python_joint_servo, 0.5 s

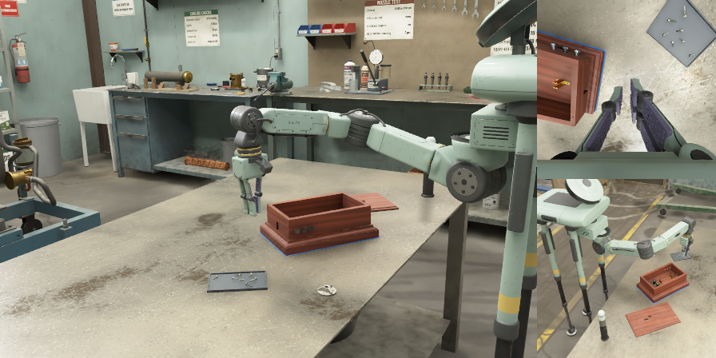R joints 16 104 -83 79 -77 101 -97, 749 234 905, -2 -3 -100, 31 95 -3, 12. Torso joints 581. Base. Camera -55 1309 1359, 55 -79 -27, -82 -57 -3
arm.servo_j([0.286, 1.807, -1.455, 1.381, -1.347, 1.759, -1.700])
arm.gripper.move(0.012)
torso.move(0.581)
base.move(0.000, 0.000, 0.000)

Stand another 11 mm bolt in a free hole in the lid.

arm.servo_j([0.046, 1.736, -1.500, 1.280, -1.426, 1.697, -2.096])
